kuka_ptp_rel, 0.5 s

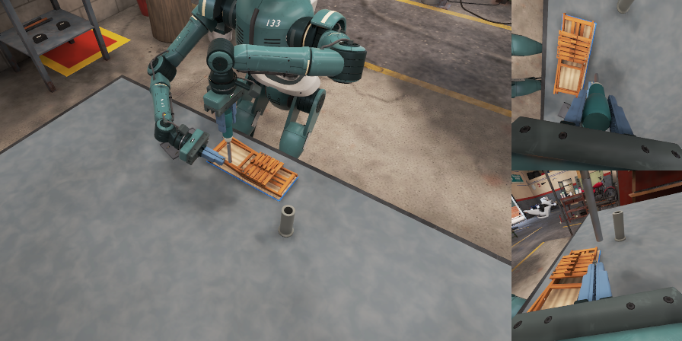R joints 55 18 -69 71 -50 53 -82, 476 99 863, -18 95 -26, 98 18 -1, 2. L joints 115 32 -99 88 -69 95 -35, 484 146 1052, -1 0 -100, 100 1 -1, 34. Torso joints 338. Base. Camera 1038 621 1704, -53 -37 -76, -57 82 0

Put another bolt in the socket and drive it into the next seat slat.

R: PTP_REL {A1 -0.30, A2 -4.66, A3 2.28, A4 -6.63, A5 2.49, A6 2.43, A7 -3.97}
R: GRIP(0.1)
L: PTP_REL {A1 0.26, A2 -1.64, A3 -0.67, A4 -1.65, A5 0.50, A6 -0.41, A7 -0.24}
L: GRIP(0.0)
